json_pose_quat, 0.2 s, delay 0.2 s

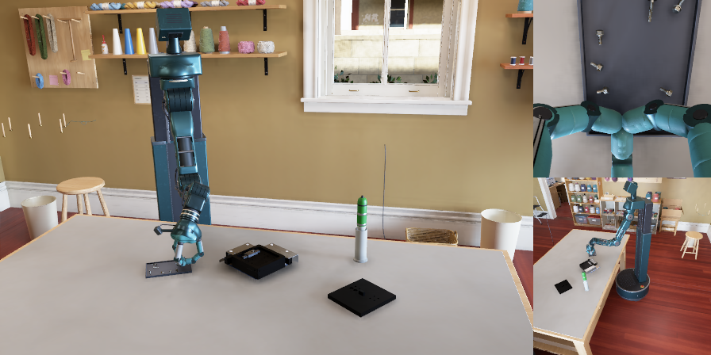R 554 -64 775, 0 -15 -99, -85 52 -8, 0, tips 0 -9 137, 8 4 137, -6 4 135. Base. Camera 2071 -161 1548, -92 24 -30, 26 97 -3
{"arm": {"position": [0.554, -0.064, 0.775], "rotation": [0.035, 0.483, -0.872, 0.064], "gripper": 0.000, "thumb": [0.000, -0.009, 0.137], "index": [0.008, 0.004, 0.137], "middle": [-0.006, 0.004, 0.135]}, "base": [0.000, 0.000, 0.000]}

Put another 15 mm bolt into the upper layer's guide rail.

{"arm": {"position": [0.554, -0.063, 0.770], "rotation": [0.067, 0.478, -0.869, 0.109], "thumb": [0.000, -0.005, 0.134], "index": [0.003, 0.002, 0.133], "middle": [-0.004, 0.002, 0.133]}}
